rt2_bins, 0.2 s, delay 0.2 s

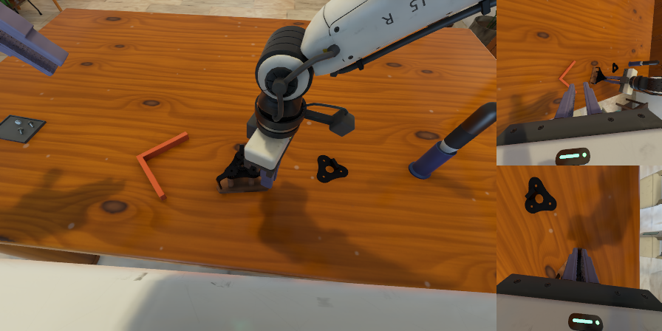R 375 -24 45, 0 0 -100, -91 40 0, 10. L 431 316 261, 11 -52 -85, 4 -85 53, 22. Base. Head 4 57. Camera 140 4 452, 54 4 -84, 6 -100 0

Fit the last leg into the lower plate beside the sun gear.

0 128 128 128 128 128 128 212 128 128 128 128 128 128 212 128 128 128 128 128
